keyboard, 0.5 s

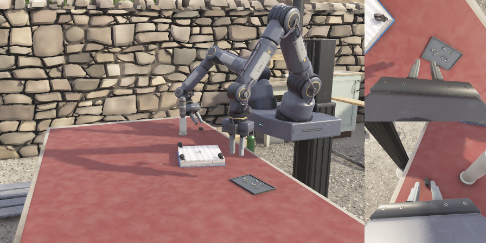R 88 485 1992, 44 67 -60, -81 1 -58, 28. L 199 418 1233, 0 100 0, 77 1 -64, 28. Base. Camera 531, 0 24 97, 100 2 0

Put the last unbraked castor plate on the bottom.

R> d3 f12 s5
